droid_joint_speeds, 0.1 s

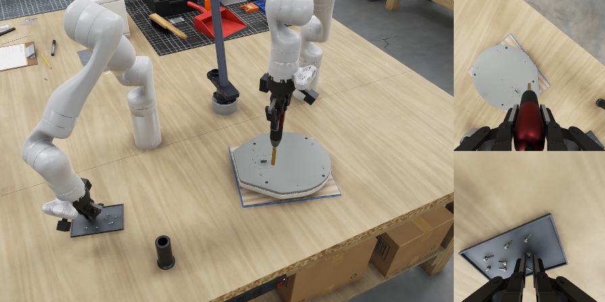R joints -25 45 28 106 -22 50 25, 328 -592 790, -21 16 -97, -64 -77 1, 10. L joints 42 35 -5 63 3 82 -82, 452 -57 1042, 0 0 -100, 58 -82 0, 34. Camera 1199 -571 1741, -67 32 -67, 44 90 0

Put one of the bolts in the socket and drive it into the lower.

[-0.01, 0.01, -0.01, -0.01, 0.00, -0.01, 0.01, 1.00, 0.00, 0.00, 0.00, 0.00, 0.00, 0.00, 0.00, 0.77]
